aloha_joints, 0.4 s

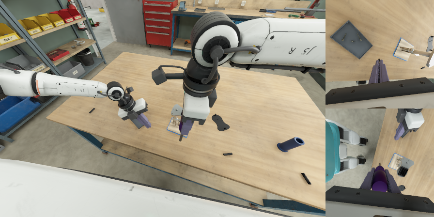R joints 104 20 -90 114 -76 90 3, 340 -30 258, 0 0 -100, 100 0 0, 37. L joints 89 50 -117 106 -82 44 66, 426 143 61, 1 -41 -91, 31 -87 39, 2. Torso joints 380. Base. Head 10 51. Camera 145 13 582, 61 11 -78, 17 -98 0
[1.553, 0.867, -2.033, 1.844, -1.425, 0.772, 1.159, 0.01, 1.814, 0.354, -1.569, 1.987, -1.325, 1.563, 0.060, 0.29, 0.380, 0.000, 0.000, 0.000, 0.174, 0.897]

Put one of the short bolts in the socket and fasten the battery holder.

[1.350, 0.968, -1.873, 1.889, -1.251, 0.625, 0.392, 0.00, 1.812, 0.330, -1.568, 1.974, -1.330, 1.556, 0.072, 0.00, 0.380, 0.000, 0.000, 0.000, 0.173, 0.897]
